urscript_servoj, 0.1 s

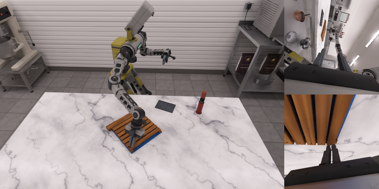R joints 50 80 -62 51 -116 69 -103, 320 -773 51, -9 -47 -88, 98 -18 -1, 6. L joints -10 33 5 115 122 -81 -166, 309 142 140, 0 -100 1, 0 1 100, 40. Torso joints 342. Base. Camera 585 -1324 987, -25 72 -65, 95 31 -1
servoj([0.8748, 1.3988, -1.0861, 0.8842, -2.0281, 1.2016, -1.7894]) # right
rq_move(241) # right
servoj([-0.1698, 0.5749, 0.0888, 2.0017, 2.1379, -1.4113, -2.9024]) # left
rq_move(162) # left
set_torso([0.342])
set_base([0.000, 0.000, 0.0000])

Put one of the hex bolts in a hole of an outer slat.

servoj([0.8638, 1.3955, -1.0898, 0.8853, -2.0241, 1.1906, -1.7801]) # right
rq_move(254) # right
set_base([0.000, 0.000, -0.0005])
